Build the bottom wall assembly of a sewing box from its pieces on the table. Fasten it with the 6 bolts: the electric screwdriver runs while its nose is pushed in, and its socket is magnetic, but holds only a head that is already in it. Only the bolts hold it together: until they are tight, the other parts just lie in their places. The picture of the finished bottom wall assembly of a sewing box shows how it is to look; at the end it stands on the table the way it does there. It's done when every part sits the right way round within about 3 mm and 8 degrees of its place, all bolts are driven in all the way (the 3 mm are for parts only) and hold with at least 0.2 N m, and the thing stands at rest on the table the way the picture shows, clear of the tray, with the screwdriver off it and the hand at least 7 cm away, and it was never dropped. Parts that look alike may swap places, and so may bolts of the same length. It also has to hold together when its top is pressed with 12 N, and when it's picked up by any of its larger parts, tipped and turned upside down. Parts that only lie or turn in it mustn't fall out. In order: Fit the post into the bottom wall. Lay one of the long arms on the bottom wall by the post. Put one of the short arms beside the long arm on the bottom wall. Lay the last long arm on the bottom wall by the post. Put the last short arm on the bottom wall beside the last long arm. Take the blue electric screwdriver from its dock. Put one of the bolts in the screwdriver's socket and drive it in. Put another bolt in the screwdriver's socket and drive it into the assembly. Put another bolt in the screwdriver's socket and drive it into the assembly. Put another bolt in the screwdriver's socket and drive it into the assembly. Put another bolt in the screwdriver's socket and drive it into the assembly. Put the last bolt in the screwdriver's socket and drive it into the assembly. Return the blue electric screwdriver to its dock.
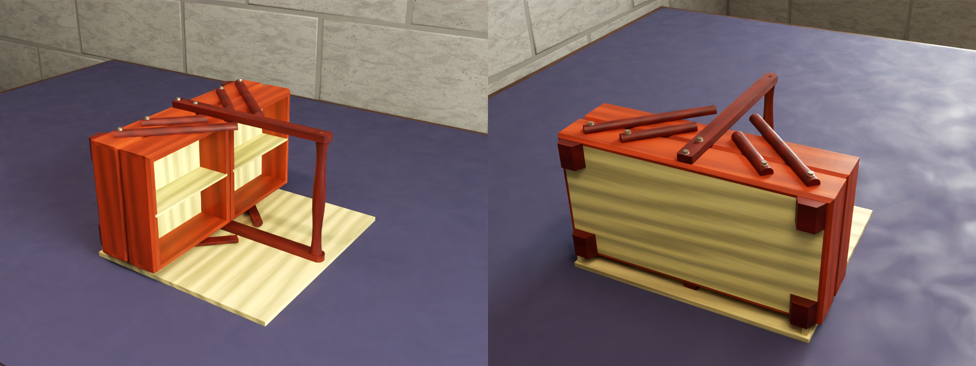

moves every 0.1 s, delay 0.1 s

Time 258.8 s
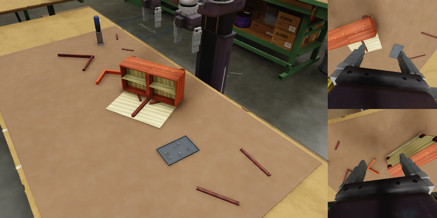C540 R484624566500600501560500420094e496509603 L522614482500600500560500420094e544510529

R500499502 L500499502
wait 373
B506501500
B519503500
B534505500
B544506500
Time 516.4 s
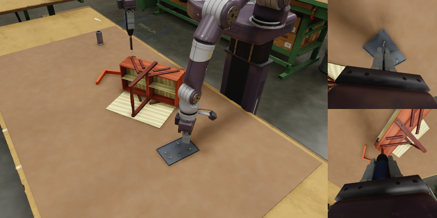C540 R461616536500600499536499407034e498500550 L522687427500600500470500405008e543566444

R501510501
hold
hold
R501498501
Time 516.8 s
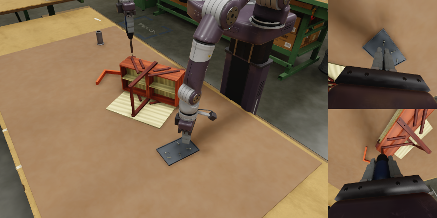C540 R460620536501600500535499406034e494503550 L522687426500600500470501405008e543565444

hold
hold
hold
hold
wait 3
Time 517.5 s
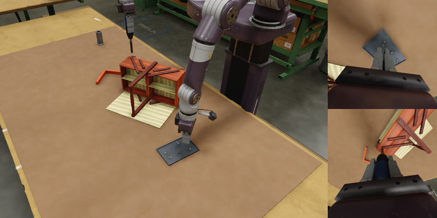C540 R460620537502600500535499406034e494503550 L522687427501600500470500405008e543566444

hold
hold
hold
hold
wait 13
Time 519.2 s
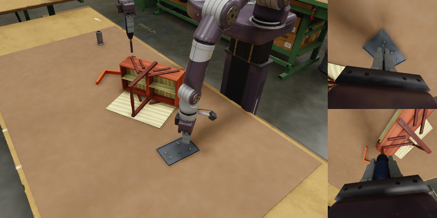C540 R460620537502600500535499406034e494503550 L522687427501600500470500405008e543566444

hold
hold
hold
hold
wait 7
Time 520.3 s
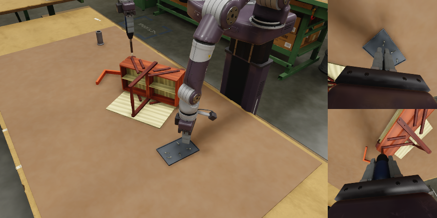C540 R460620537502600500535499406034e494503550 L522687427501600500470500405008e543566444

hold
hold
hold
hold
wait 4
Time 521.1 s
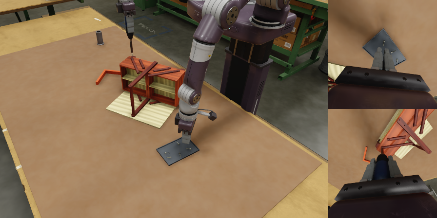C540 R460620537502600500535499406034e494503550 L522687427501600500470500405008e543566444

hold
hold
hold
hold
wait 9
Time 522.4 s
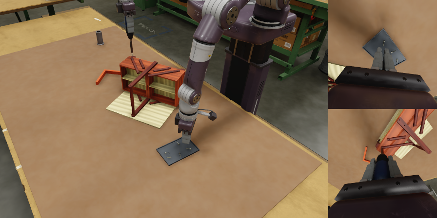C540 R460620537502600500535499406034e494503550 L522687427501600500470500405008e543566444

hold
hold
hold
hold
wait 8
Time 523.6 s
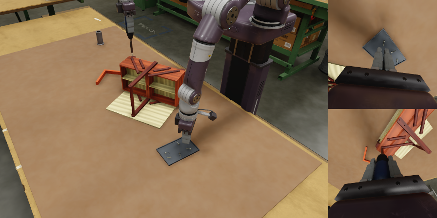C540 R460620537502600500535499406034e494503550 L522687427501600500470500405008e543566444

hold
hold
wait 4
R501499500
R500501498
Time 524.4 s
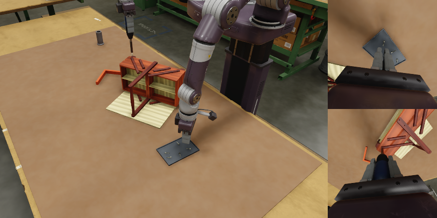C540 R460620536502600500535499406034e494503550 L522687427501600500470500405008e543566444

R500502497
R501502498
R501503500
R501503500
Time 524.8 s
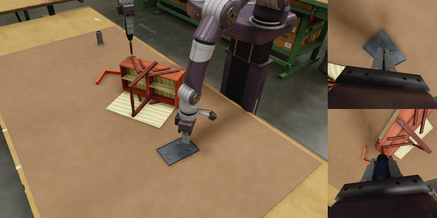C540 R460622536502600500535499406034e493505549 L522687427501600500470500405008e543566444

R501502500
R501502500
R502503501
R502503501
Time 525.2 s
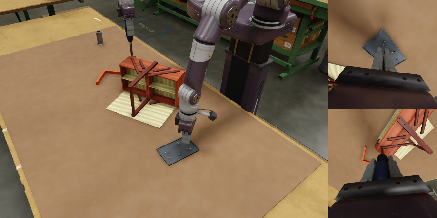C540 R460624536501600500535499406034e492506548 L522687427500600500470500405008e543565444

R501502501501500500500
R501502500
R501503500
R502503501
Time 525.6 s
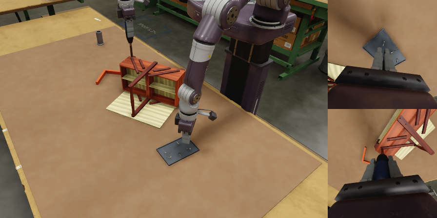C540 R460625535501600501535500406034e491507547 L522687427500600500470500405008e543565444

hold
R501502501
hold
R502502501
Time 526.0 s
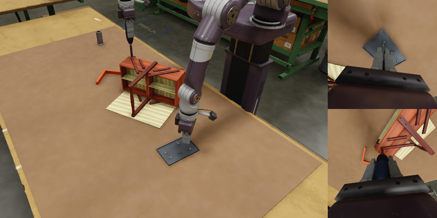C540 R460626535501600501535500406034e491507547 L522687427500600500470500405008e543566444

R502502501
hold
R501503501
hold
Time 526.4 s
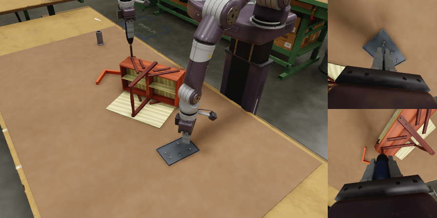C540 R460626535501600501535500406034e491507547 L523687427500600500470500405008e543566444

hold
hold
hold
hold
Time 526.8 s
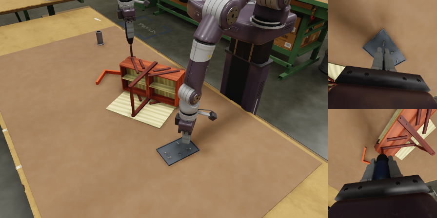C540 R460626535501600501535500406034e490507547 L522687427500600500470500405008e543566444

hold
hold
hold
L501501500
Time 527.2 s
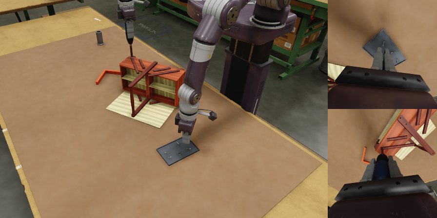C540 R460626535501600501535500406034e490507547 L522687427500600500470500405008e543566444

R502502501 L500506500500501500500
R502503501 L500512500500502500500
L501515500500503500500
L501515499
